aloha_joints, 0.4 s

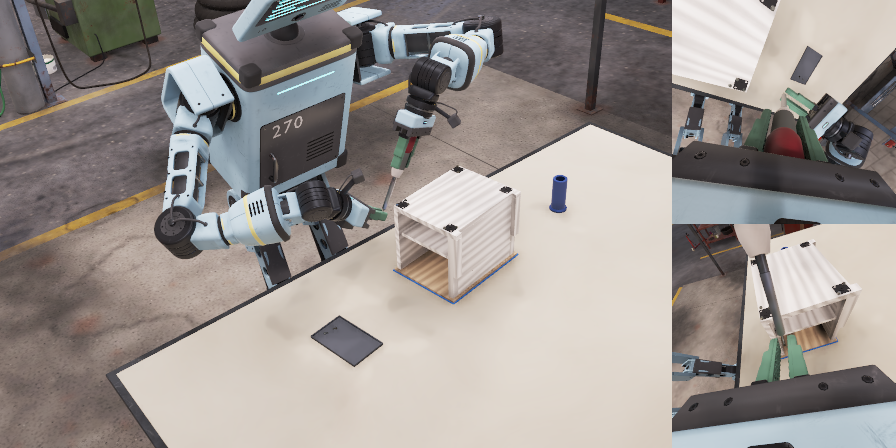R joints 68 40 -59 110 -85 56 -38, 437 -29 237, 0 82 -57, 100 0 0, 12. L joints 116 35 -87 107 -72 69 91, 440 42 350, -2 -46 -89, 35 -83 43, 36. Torso joints 476. Base. Camera 1652 -916 1272, -69 44 -57, 59 80 -10
[2.017, 0.615, -1.521, 1.867, -1.250, 1.206, 1.585, 0.32, 1.193, 0.697, -1.022, 1.919, -1.484, 0.977, -0.655, 0.10, 0.476, 0.000, 0.000, 0.000]

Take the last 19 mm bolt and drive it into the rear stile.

[2.036, 0.633, -1.507, 1.869, -1.227, 1.236, 1.577, 0.23, 1.197, 0.727, -1.007, 1.935, -1.462, 0.990, -0.641, 0.10, 0.476, 0.000, 0.000, 0.000]
